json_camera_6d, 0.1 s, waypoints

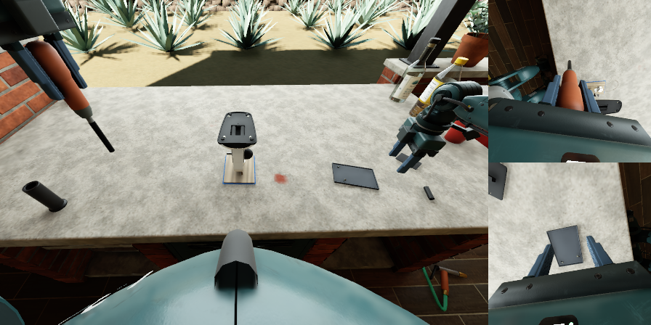R 474 -5 567, 0 69 73, -20 71 -67, 62. L -301 -129 312, 0 68 73, 32 -69 65, 34. Base. Camera 536, 0 -68 -73
{"right": {"position": [0.474, -0.005, 0.567], "rotation": [0.980, 0.148, -0.136, -0.201, 0.711, -0.674], "gripper": 0.062}, "left": {"position": [-0.301, -0.129, 0.312], "rotation": [-0.947, -0.234, 0.219, 0.321, -0.691, 0.647], "gripper": 0.034}, "base": [0.000, 0.000, 0.000]}

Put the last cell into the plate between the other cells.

{"right": {"position": [0.500, 0.006, 0.568], "rotation": [0.976, 0.155, -0.150, -0.216, 0.710, -0.670], "gripper": 0.062}, "left": {"position": [-0.301, -0.129, 0.311], "rotation": [-0.948, -0.230, 0.221, 0.319, -0.687, 0.653], "gripper": 0.000}, "base": [0.001, -0.001, 0.000]}
